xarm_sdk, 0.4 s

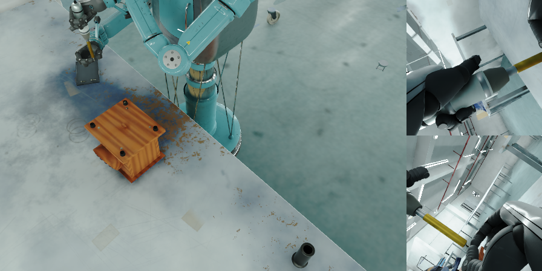R 454 -52 231, 4 98 21, 100 -4 2, 0, tips 18 40 106, 19 53 108, 6 44 68. L 498 -33 378, 81 45 -37, -50 86 -4, 0, tips 66 -95 79, 21 -30 74, 5 -29 61. Base. Camera 798 879 1042, -40 -43 -80, -74 67 1
right.set_servo_cartesian([453.8, -52.3, 231.2, 6.0, -77.8, -98.4])
right.set_gripper_position(0)
right.move_thumb(18.0, 40.2, 106.4)
right.move_index(18.9, 53.3, 107.8)
right.move_middle(6.5, 43.8, 67.5)
left.set_servo_cartesian([498.4, -32.7, 378.4, -174.2, 68.4, -144.5])
left.set_gripper_position(0)
left.move_thumb(66.2, -95.3, 78.9)
left.move_index(20.7, -30.0, 74.2)
left.move_middle(4.6, -29.5, 60.7)
base.move(0.0, 0.0, 0.0)

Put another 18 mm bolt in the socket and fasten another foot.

right.set_servo_cartesian([453.7, -52.0, 218.9, 5.7, -77.8, -98.1])
right.move_thumb(18.0, 41.3, 105.9)
right.move_index(19.0, 51.8, 106.6)
right.move_middle(6.4, 43.9, 67.7)
left.set_servo_cartesian([498.3, -32.9, 379.2, -174.1, 68.1, -144.5])
left.move_thumb(64.5, -95.8, 79.3)
left.move_index(21.3, -30.0, 66.3)
left.move_middle(5.2, -34.8, 56.7)
base.move(0.0, -0.1, 0.0)
